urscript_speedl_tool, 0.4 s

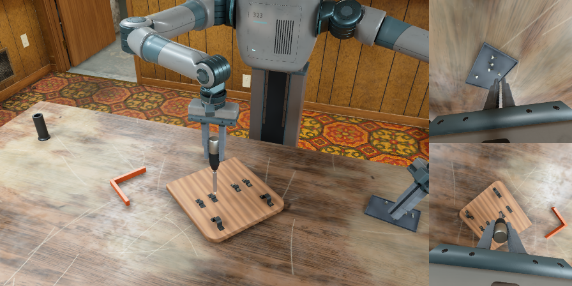R -9 655 888, 0 100 0, -97 0 24, 31. L 525 824 815, -49 87 -7, 14 0 -99, 7. Base. Camera 857, -1 57 82, 100 1 0

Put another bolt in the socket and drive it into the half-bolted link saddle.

speedl(in_tool([0.001, -0.002, 0.041, 0.00, 0.00, 0.00]), a=5) # right
rq_move(211) # right
speedl(in_tool([0.011, -0.003, 0.018, 0.00, 0.00, 0.00]), a=5) # left
rq_move(238) # left
set_base([0.000, 0.000, 0.000])
